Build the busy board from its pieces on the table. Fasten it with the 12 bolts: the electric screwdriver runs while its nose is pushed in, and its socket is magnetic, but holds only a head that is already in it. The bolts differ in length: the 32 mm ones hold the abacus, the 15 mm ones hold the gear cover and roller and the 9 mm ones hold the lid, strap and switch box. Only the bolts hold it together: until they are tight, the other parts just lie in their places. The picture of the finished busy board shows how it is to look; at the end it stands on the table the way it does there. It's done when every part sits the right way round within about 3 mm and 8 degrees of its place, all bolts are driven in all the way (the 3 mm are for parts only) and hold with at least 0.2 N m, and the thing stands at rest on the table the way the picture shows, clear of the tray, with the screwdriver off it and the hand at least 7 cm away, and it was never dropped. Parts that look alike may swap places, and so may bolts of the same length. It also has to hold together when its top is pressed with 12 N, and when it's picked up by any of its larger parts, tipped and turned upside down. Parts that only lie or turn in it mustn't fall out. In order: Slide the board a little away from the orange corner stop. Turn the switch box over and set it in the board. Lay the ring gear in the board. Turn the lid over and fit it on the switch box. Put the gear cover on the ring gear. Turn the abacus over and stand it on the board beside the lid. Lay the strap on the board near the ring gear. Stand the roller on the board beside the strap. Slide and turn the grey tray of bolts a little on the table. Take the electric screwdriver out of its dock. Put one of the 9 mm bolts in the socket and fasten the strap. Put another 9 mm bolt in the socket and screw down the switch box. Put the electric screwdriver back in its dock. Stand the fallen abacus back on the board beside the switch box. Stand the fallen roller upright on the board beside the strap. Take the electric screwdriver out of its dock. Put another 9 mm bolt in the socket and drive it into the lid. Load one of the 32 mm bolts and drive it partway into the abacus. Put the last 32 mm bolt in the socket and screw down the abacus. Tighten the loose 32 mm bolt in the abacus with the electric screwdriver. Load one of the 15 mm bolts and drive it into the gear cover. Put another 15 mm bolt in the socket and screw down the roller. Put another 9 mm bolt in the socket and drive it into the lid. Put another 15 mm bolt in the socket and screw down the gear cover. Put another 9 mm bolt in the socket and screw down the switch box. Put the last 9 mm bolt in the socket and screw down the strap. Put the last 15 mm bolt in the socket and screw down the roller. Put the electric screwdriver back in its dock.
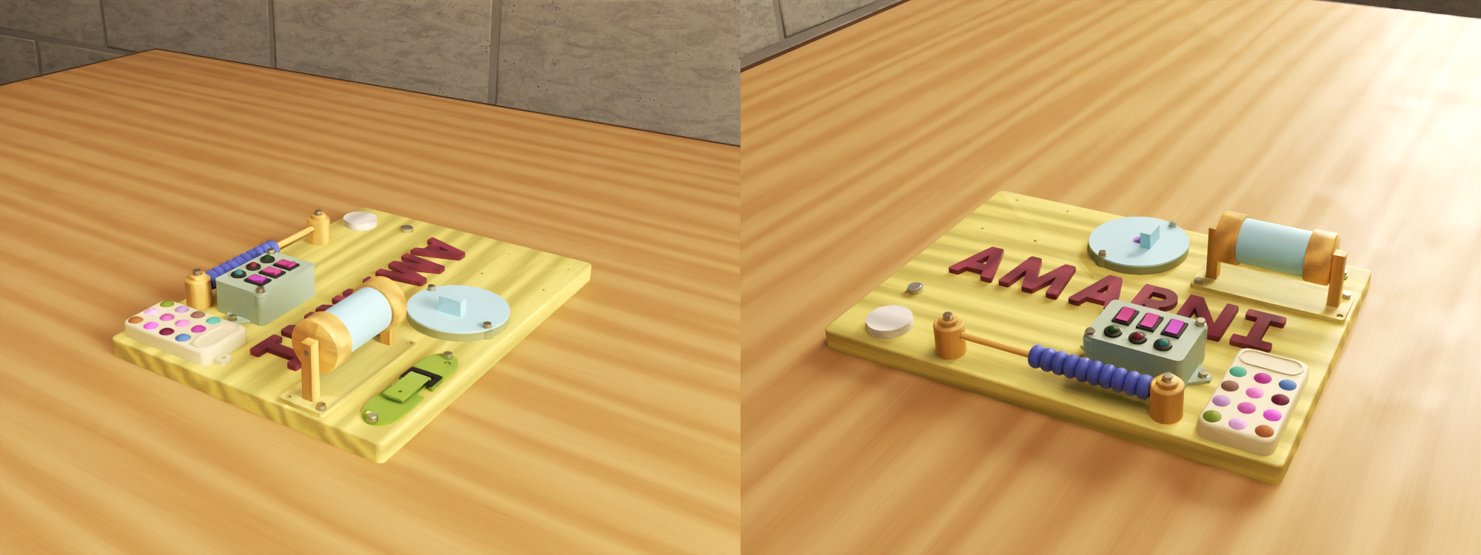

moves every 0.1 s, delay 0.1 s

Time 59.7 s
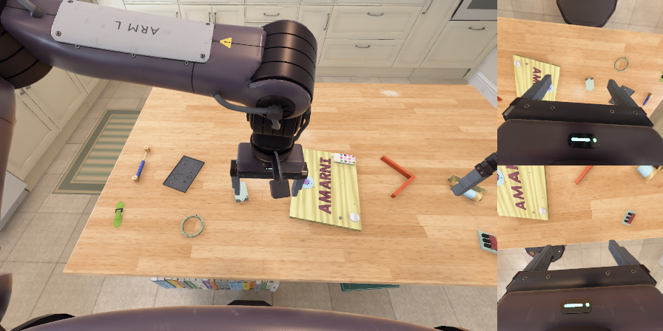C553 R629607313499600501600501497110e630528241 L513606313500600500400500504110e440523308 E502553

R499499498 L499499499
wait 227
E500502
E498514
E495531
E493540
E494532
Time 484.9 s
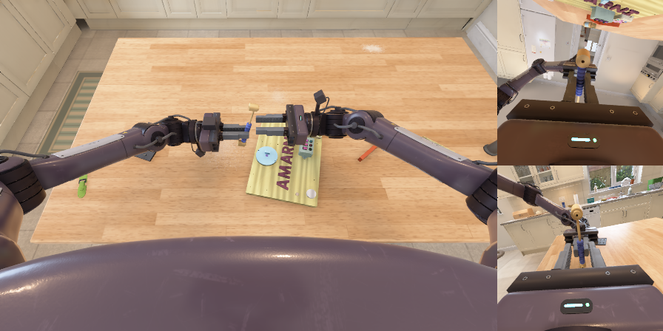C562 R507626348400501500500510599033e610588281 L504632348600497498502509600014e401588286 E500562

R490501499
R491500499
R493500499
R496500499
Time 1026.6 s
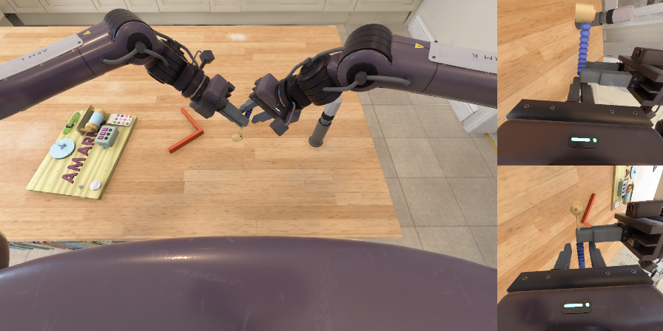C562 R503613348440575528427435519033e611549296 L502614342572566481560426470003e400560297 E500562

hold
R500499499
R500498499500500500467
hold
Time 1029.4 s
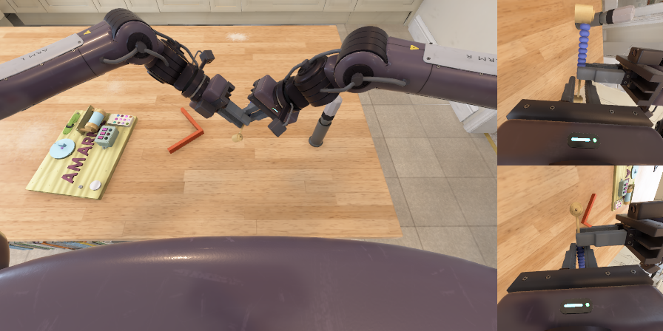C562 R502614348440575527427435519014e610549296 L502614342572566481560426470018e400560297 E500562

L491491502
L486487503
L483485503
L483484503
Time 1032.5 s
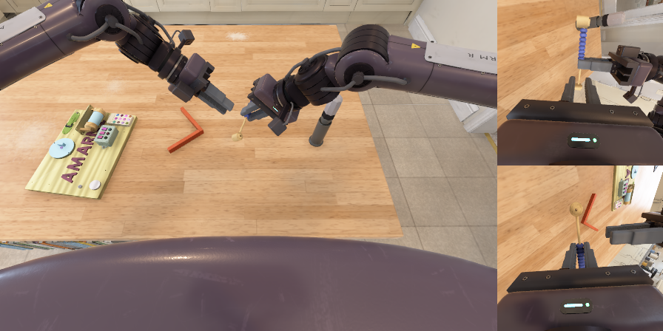C562 R502613348440575527427435519014e611549296 L492604345572566481560426470018e396553294 E500562

B500519500
B500525500
B500532500
B500538500
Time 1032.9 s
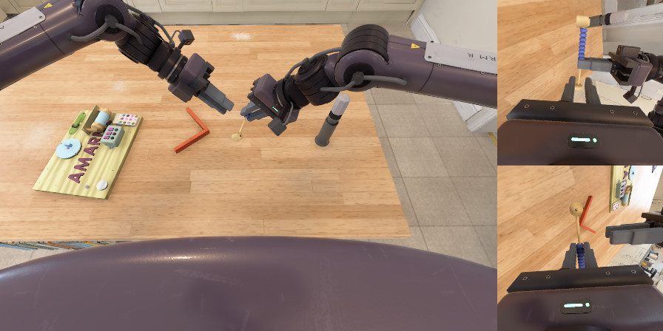C562 R502613348440575527427435519014e610549296 L492604345572567481560426470018e395553294 E500562

B499543500
B499547501
B500552501
B500557500
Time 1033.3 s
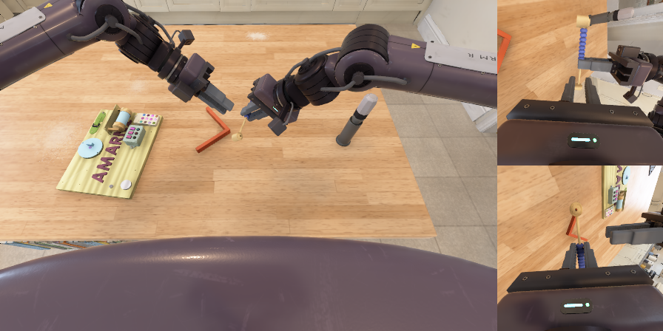C562 R502613348440575527427435519014e610549296 L492604345572566481560426470018e395553294 E500562

B500560500
B499563501
B499565501
B499566500
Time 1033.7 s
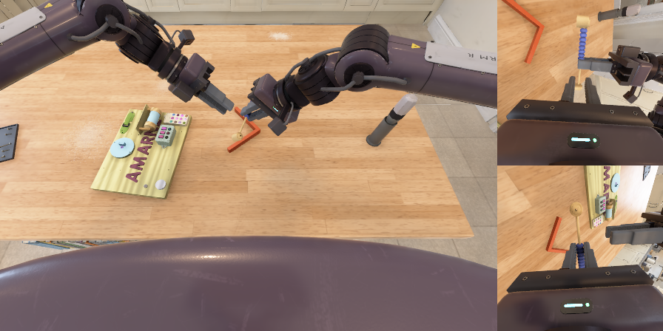C562 R502613348440575527427435519014e610549296 L492604345572566481560426470018e396553294 E500562

B500567500
B500567500
B500566501
B499564501
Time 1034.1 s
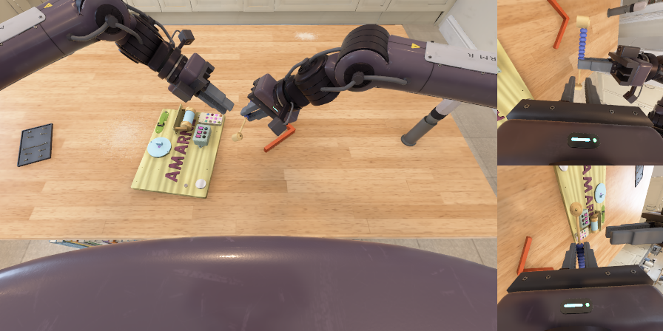C562 R502613349440575528427435519014e611549296 L492604345572566481560426470018e396553294 E500562

B499562500
B500559500
B500556500
B500551501
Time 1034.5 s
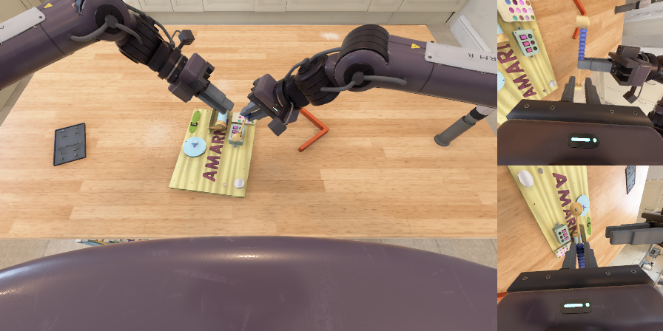C562 R502613348440575528427435519014e611549296 L492604345573566481560426470018e396553295 E500562

B499547501
B500542500
B500536500
B500529500
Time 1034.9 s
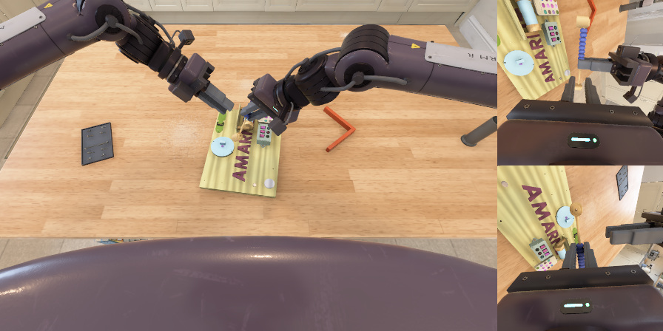C562 R503613348440575527427435519014e611549296 L492604345573566481560426470018e397553294 E500562

B499523500
B500517500
B500510500
hold
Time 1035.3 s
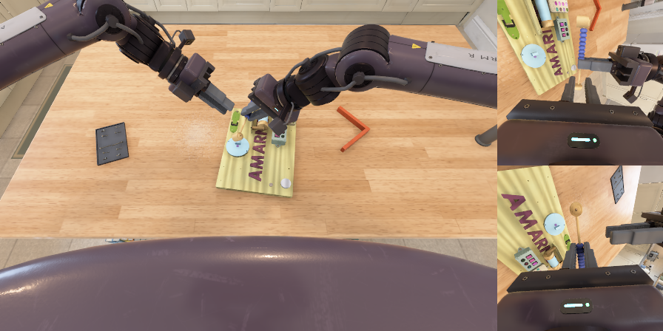C562 R503613349440575528427435519014e611549296 L492604345573566481560426470018e397553295 E500562

hold
hold
hold
hold
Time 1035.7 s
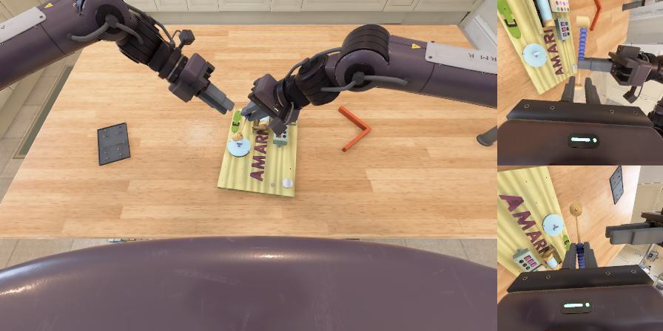C562 R502613348440575527427435519014e610549296 L492604345572566481560426470018e396553294 E500562

hold
hold
hold
hold
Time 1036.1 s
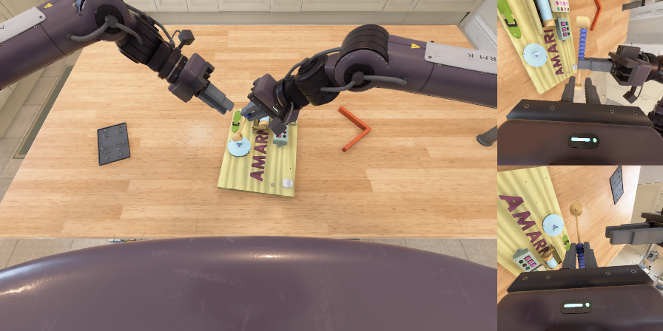C562 R502613348440575527427435519014e611549296 L492604345572566481560426470018e396553294 E500562

hold
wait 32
R502501499500500499500 L499498499
R507506499499499496500 L496496500
R514512499498499492500 L492493501
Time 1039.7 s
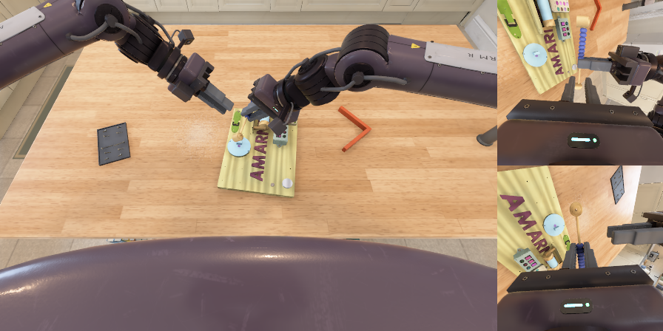C562 R503614348441576527426436519014e611549296 L492604345572566481560426470018e396553294 E500562

R522519498496498488500 L488489502
R528525498495497484500 L485487503
R533528500494496482500 L482487503
R536530500493496480500 L480492501
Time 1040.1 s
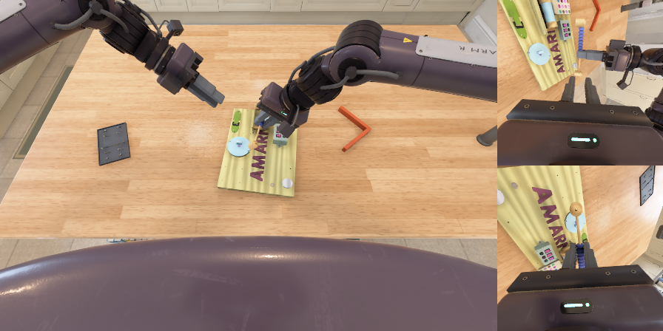C562 R513623348456588520414453519014e608547298 L486599346572566481560426470018e394551293 E500562

R537531499492496480500 L479498499
R537530498492496480500e478494515 L478504497
R536528498493496481500 L477508496
R531526498494496484500 L477510495
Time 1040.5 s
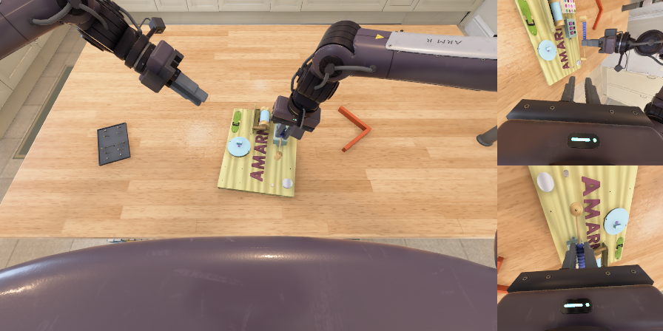C562 R529637348483598507403482517014e601545303 L476599346573566482560426470018e391549289 E500562

R524525498495497487500 L480509495
R517522498497498491500 L485507496
R509519498 L489506497
R503514499500500499500 L494503497
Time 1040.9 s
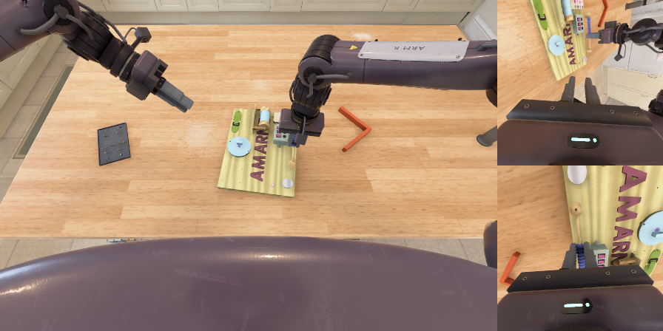C562 R539648348500600500401500514014e594547307 L468603345573566481560426470018e388550286 E500562

R501509499
R500504499
R500501499
hold
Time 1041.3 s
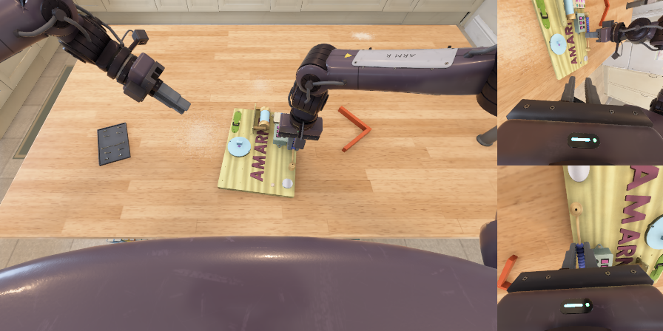C562 R539652348501600500401501514014e593549308 L467604344573566481560426470018e388550285 E500562

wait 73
R501500499
R500501499
R500502500
R500503500
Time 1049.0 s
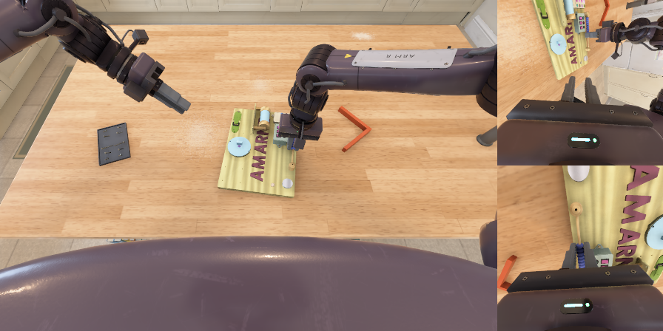C562 R539652348500600500401500514014e593549308 L467604345573566481560426470018e388550285 E500562

R500503500
R500503500
R501502500
R501501499
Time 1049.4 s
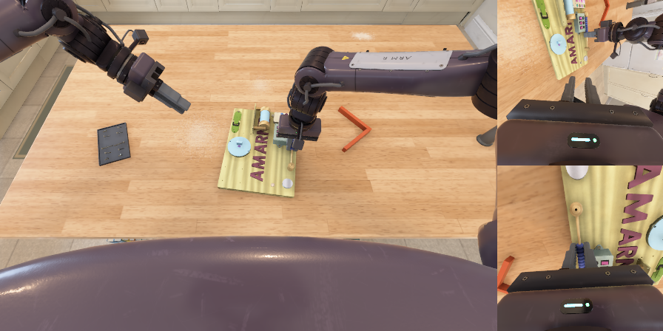C562 R539653349500600500401500514014e592550309 L467604344573566481560426470018e388550285 E500562

R501501499
hold
hold
hold
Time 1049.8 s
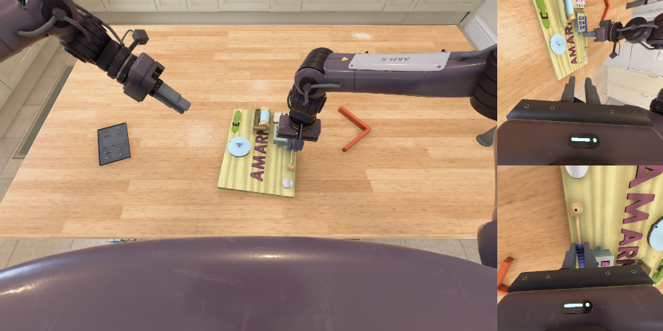C562 R539654349500600500401500514014e592551309 L467604345573566481560426470018e388550285 E500562

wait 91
R501500499500500500514
R501500499500500500509
hold
hold
hold
hold
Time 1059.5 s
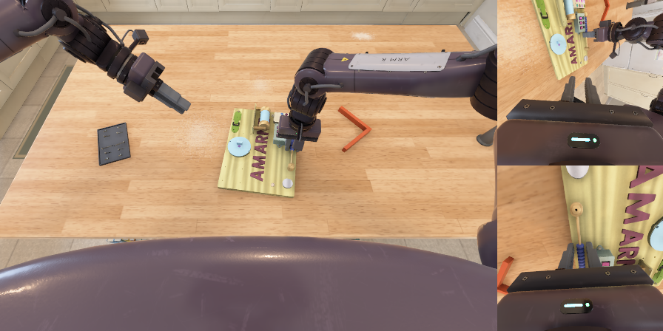C562 R539654349501600500401501514023e592551309 L467604345573566481560426470018e388550285 E500562

R500498499
R500496500
R500491500
R499485499
R499482499
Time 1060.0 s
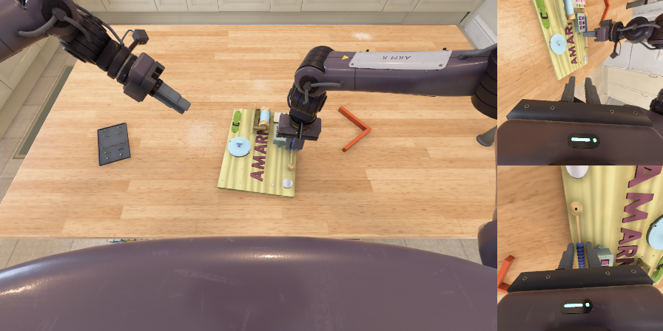C562 R539652349501600500401501514023e592550308 L467604344573566481560426470018e388550285 E500562

R500483499
R501488499
R501495499
hold
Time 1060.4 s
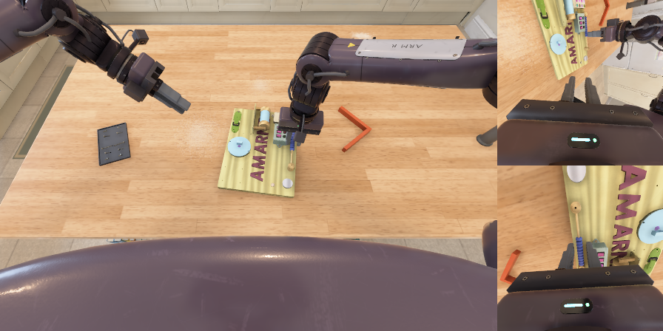C562 R538646349501600500401500514023e593547308 L467604345573566481560426470018e388550285 E500562

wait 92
R500498499500501500500
R499496500500504502500
R498492502500509504504
R496486504499516508500
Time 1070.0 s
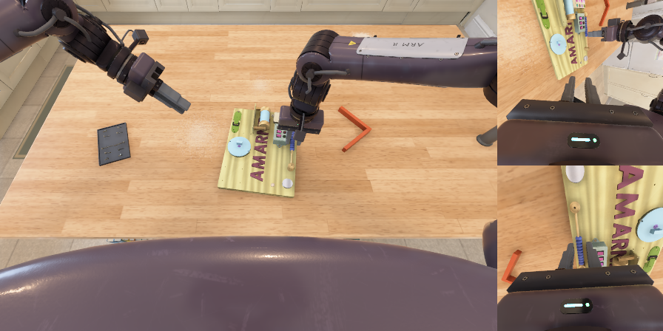C562 R538645349499600500401499517023e594547308 L467604344573566481560426470018e388550285 E500562

R493482507499523511513e511499494
R490482512497528513500 Le502499503
R487484517496531515538e507507496
R485490521494531515500 Le502504503
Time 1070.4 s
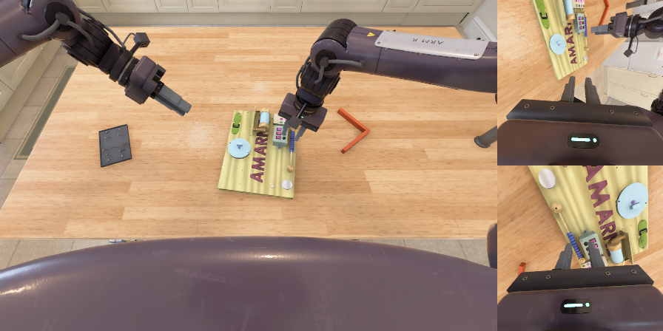C562 R535639353484599500413486548036e599549305 L467605345573566481560426470018e388550285 E500562

R483493526492531515538e496513502
R482499524490531515500 Le502504503
R482496526489530516530e491516504
R484501523488529516500
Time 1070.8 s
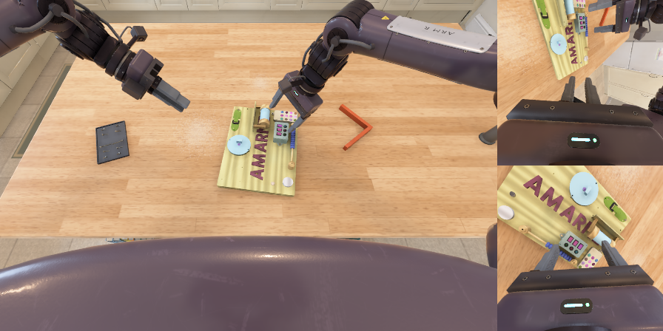C562 R528634363463593501450479584088e599551305 L467603344572566481560426470018e388549285 E500562

R487507521486528515508
R489507519486525514500
R491510514487522513500
R493509509491516510500
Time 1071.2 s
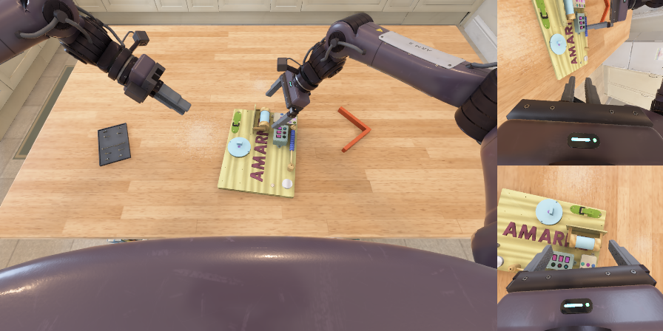C562 R521638373444583503493492599110e594562306 L467605344572566481560426470018e388550285 E500562

R496506504494510506500
R498502501497505503500
hold
hold
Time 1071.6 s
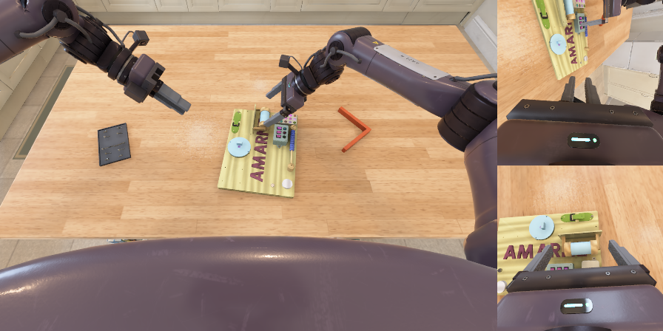C562 R519641375436577504511503599110e593567306 L467605344572566481560426470018e388550285 E500562

hold
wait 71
R500503499
R500508499
R499514498
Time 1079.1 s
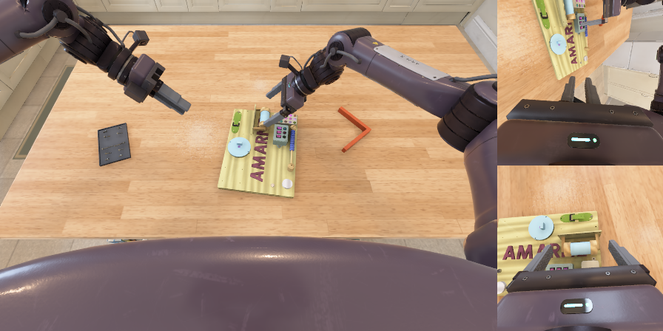C562 R519642376436577505511503599110e593568306 L467605344572566481560426470018e388550285 E500562

R498518497500499500500
R497518497
R496514499
R494511499
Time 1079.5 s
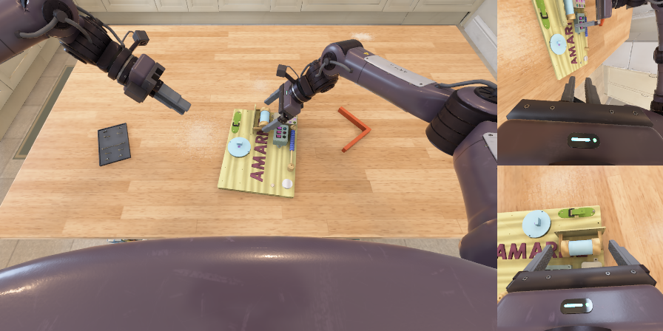C562 R518649375436577504510503600110e590571306 L467605344572566481560426470018e388550285 E500562

R493508499
R495506499
R497504498
R498501498
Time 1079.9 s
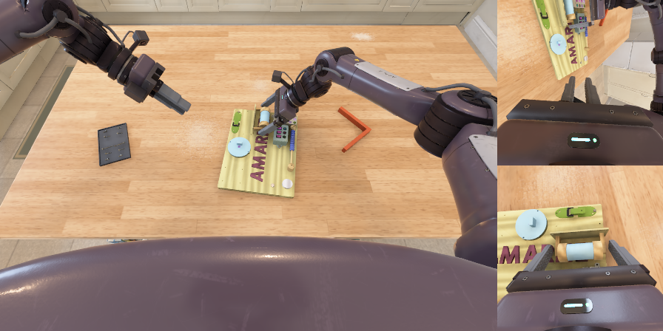C562 R515654376436577504510503599110e587573307 L467605344573566481560426470018e388550285 E500562

hold
R501499499
R501499499500500499460
R501499498500500500460
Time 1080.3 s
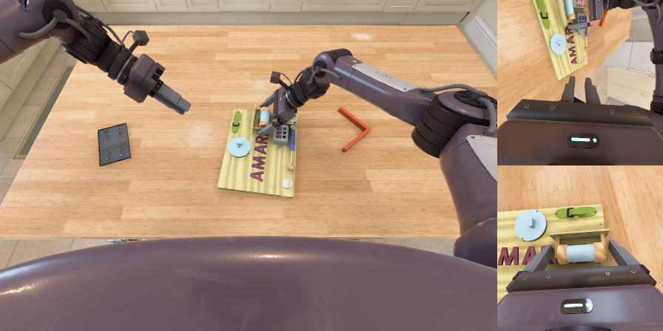C562 R514654375436577504510503599110e586573307 L467605344573566481560426470018e388550285 E500562

R500499498500500500460
R501499498500500500460
R501499499500500500490
R501499499500500500490
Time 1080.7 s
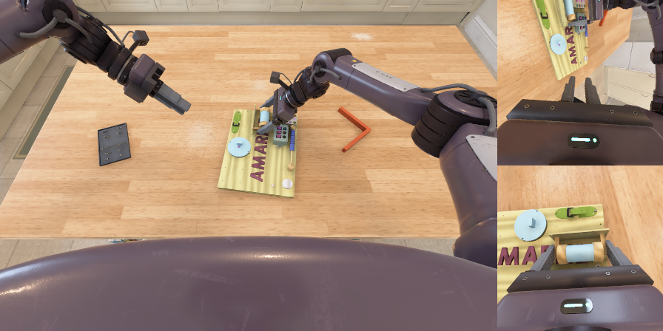C562 R514654375437577504510503599093e586573307 L467605344573566481560426470018e388550285 E500562

R500499498500500500490
hold
hold
R501499499
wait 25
R501497498
